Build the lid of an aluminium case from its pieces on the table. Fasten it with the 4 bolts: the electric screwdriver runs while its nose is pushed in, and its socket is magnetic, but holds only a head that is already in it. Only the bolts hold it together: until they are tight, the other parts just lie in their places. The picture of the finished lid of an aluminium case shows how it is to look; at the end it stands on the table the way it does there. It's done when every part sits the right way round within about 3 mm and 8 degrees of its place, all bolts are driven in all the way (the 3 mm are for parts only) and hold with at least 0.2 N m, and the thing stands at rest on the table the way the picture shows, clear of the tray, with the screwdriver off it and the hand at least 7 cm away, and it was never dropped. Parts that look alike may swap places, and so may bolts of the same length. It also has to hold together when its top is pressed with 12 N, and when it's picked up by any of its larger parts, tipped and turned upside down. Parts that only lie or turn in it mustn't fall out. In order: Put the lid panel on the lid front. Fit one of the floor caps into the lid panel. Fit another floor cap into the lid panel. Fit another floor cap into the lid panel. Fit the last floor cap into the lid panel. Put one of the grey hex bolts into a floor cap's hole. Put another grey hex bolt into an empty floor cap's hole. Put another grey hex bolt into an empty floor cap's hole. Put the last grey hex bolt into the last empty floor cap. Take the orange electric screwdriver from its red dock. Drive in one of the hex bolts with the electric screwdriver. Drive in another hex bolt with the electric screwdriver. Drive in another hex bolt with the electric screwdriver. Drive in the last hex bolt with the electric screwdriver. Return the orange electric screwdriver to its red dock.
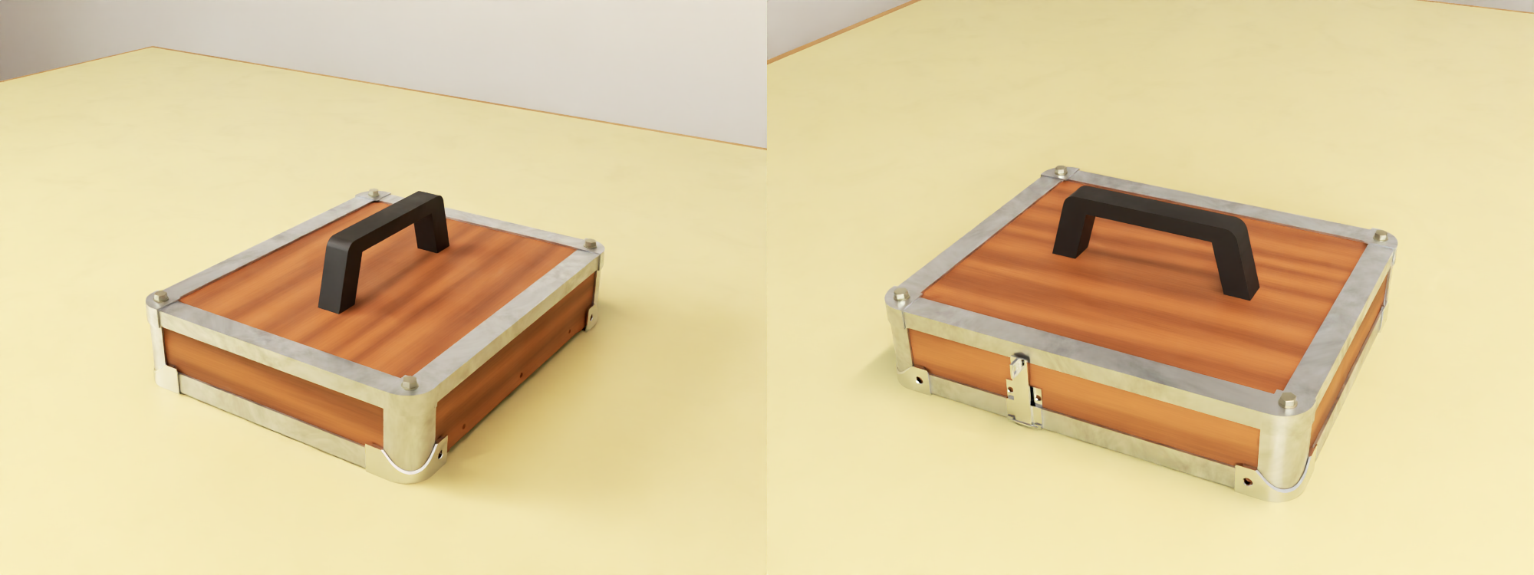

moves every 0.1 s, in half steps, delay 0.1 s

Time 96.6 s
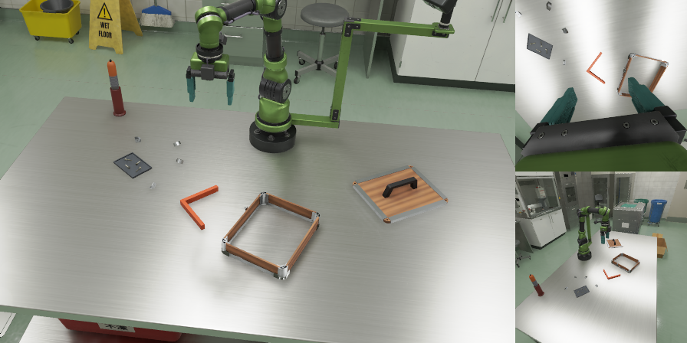C539 R472682550500600500599500489094e513639615

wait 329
R502500499500500500462
R510506496500496500500
R522512492500490500500
R541520486500480500500
R557526483500472500500
R574534478500466500500
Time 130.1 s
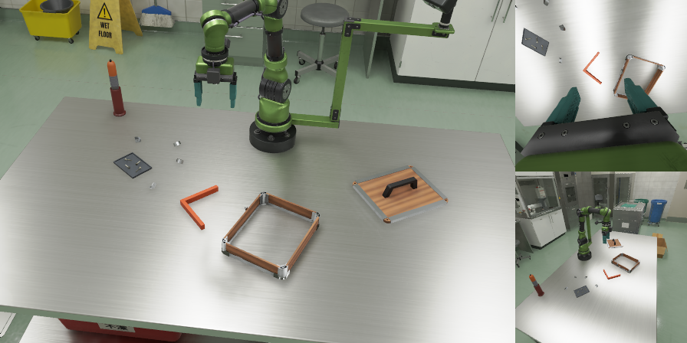C539 R477685548500600500600500497074e515639616

R583540476500462500500
R588542476500460500500
R589542478500458500500
R591540480499458498500
R591540482499458498500
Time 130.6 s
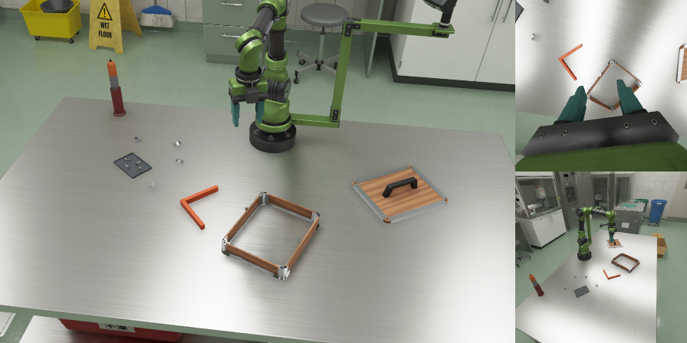C539 R500696542499600500595501533056e518638618

R592542484500460500500
R593544483500460500500
R590544485500460500500
R589544486500460500500
R591542489499460498500
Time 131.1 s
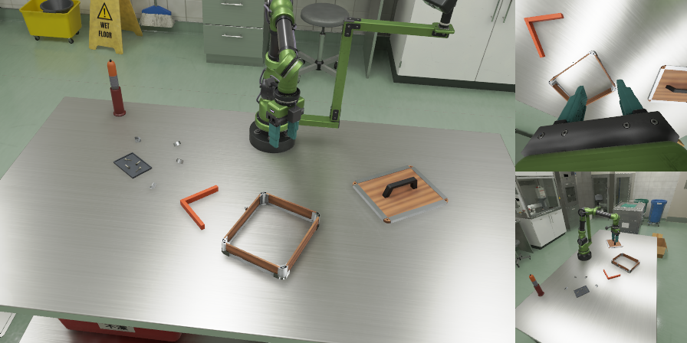C539 R525707537499600500575501566056e520639614

R591540492500462497500
R591538495500462500500
R592536497500462500500
R594536501499464498500
R593536504499464498500
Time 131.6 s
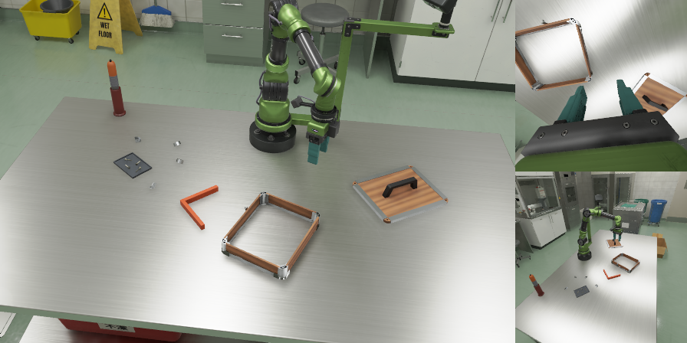C539 R551719535499600500546500589056e522641605

R593536507500464500500
R594538508500466500500
R593536512499466498500
R592536518499468498500
R592534524499468498500
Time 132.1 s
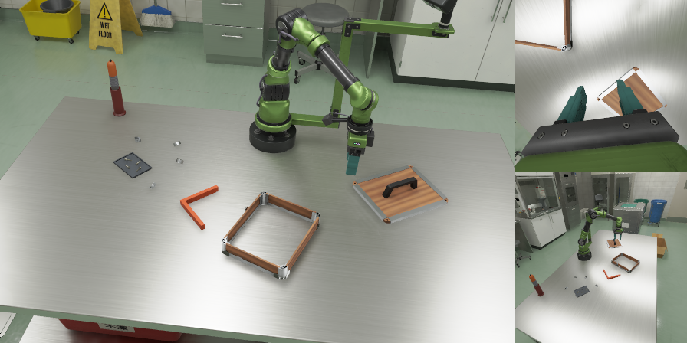C539 R576729538500600500514500599056e529646594

R590532528502468499500
R590532530502468499500
R590532533500468500500
R589532539499470498500
R586530542499470498500
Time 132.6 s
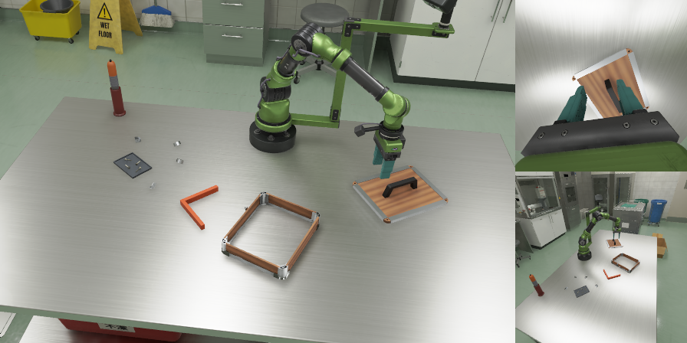C539 R601738545500600500483500599056e541653585

R575528538500474500500
R562524531500478500500
R545516522499484498500
R530510513499490498500
R515506508
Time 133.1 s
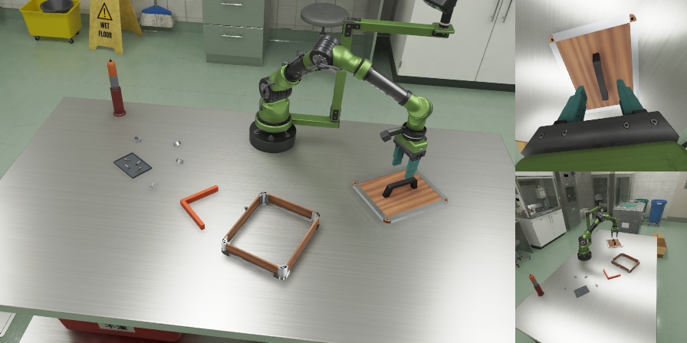C539 R620745555500600500461500592056e553660582

hold
R500500500
hold
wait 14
R500500500500500500490
R500504500
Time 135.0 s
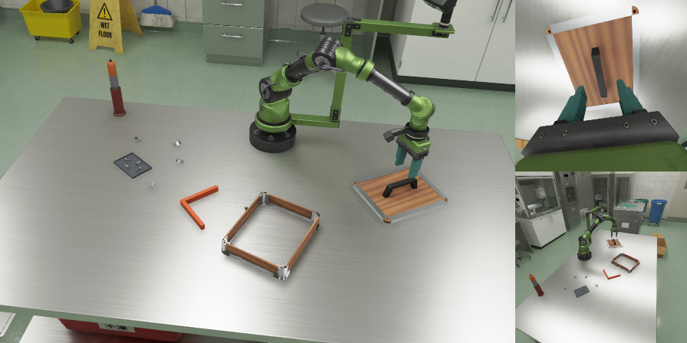C539 R622746556500600499460501592056e554661582

R499512498
R500526497
R500536497502498499488
R502544499
R500546500
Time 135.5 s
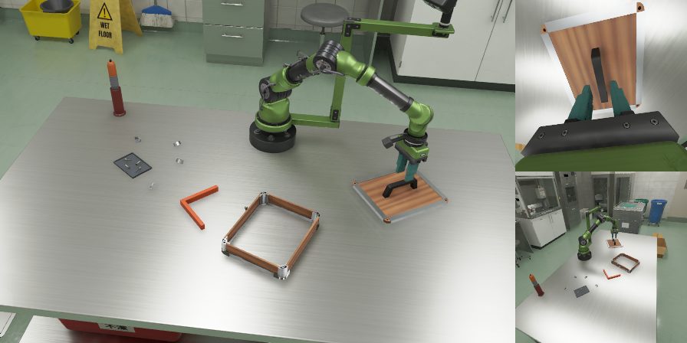C539 R622751555500600500459500591034e555663581

R500542500
R500534500
R500522500
R499510498
R500504497
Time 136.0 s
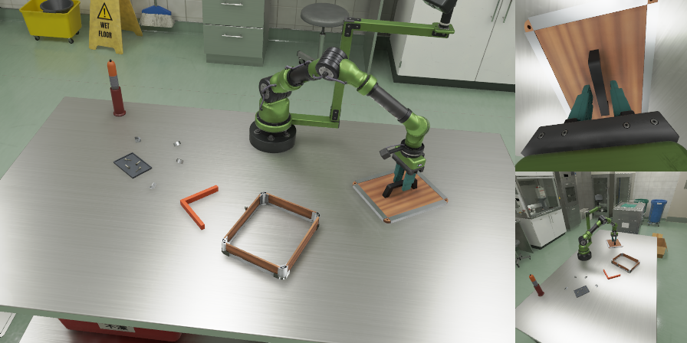C539 R622761555501600500459500591034e557667578

hold
hold
R500498500500500500466
hold
hold
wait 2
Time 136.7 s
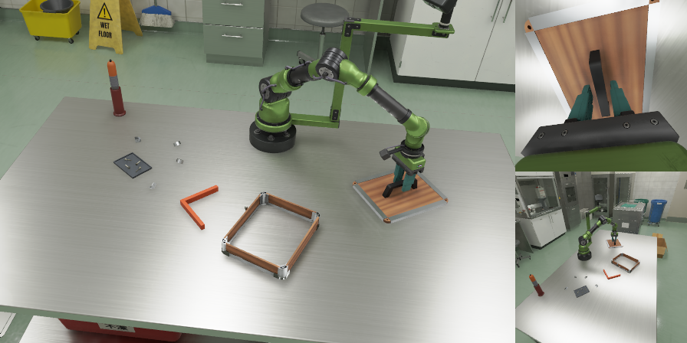C539 R622761555501600500459500591032e557667578

hold
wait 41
R500498500
R500492500
R495482497
R488468492
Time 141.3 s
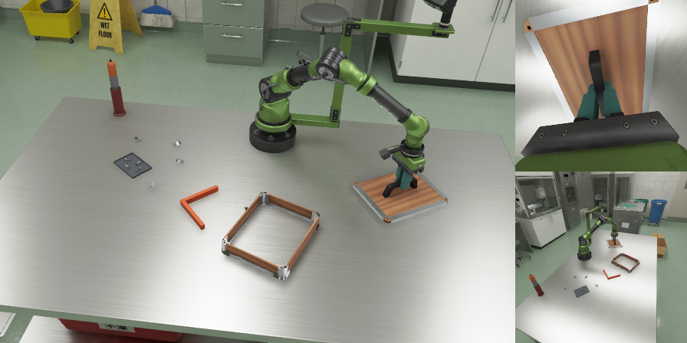C539 R622760555501600500459500591016e557667578

R475456487
R459452480500498500500
R444452472500496500500
R434456467e447472503
R429460467501498502500
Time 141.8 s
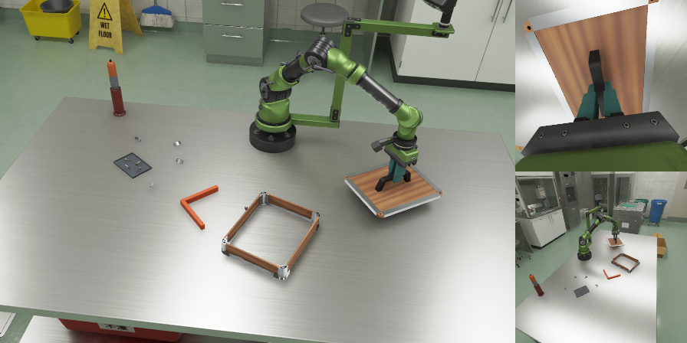C539 R611749549501600500457500590016e548660580

R426466466500496503500
R426474464498496501500
R422482459500496500500
R419488459500496500500
R419494462500496500500
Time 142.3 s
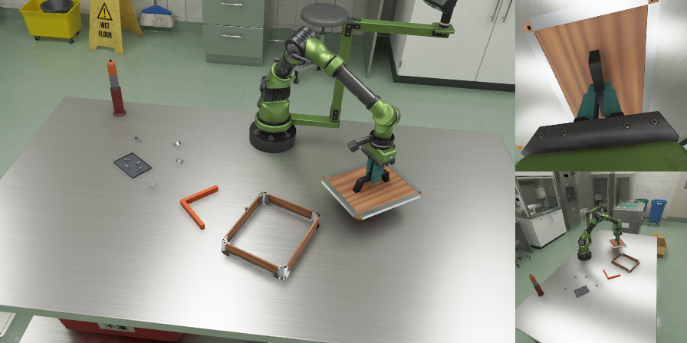C539 R591742539501600500454500589016e535653582

R419496464500496500500
R416498464
R416498461500496500500
R416498461
R418496460498496501500
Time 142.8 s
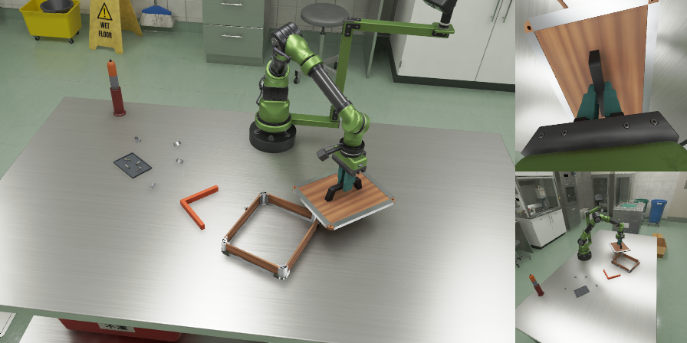C539 R568742529501600500450500587016e524651583

R418496460498496501500
R419498459500496500500
R421500458
R421502458500496500500
R419506459
